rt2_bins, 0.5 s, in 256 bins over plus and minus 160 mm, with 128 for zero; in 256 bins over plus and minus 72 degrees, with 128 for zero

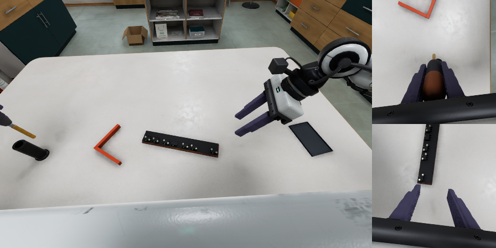R 389 -193 152, 5 43 -90, 96 -26 -6, 60. L 386 481 258, 0 -1 -100, -100 0 0, 32. Base. Camera 141 -3 533, 56 -3 -83, -5 -100 0

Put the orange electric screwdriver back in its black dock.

0 121 78 141 119 133 129 135 122 178 127 128 128 128 211 128 128 128
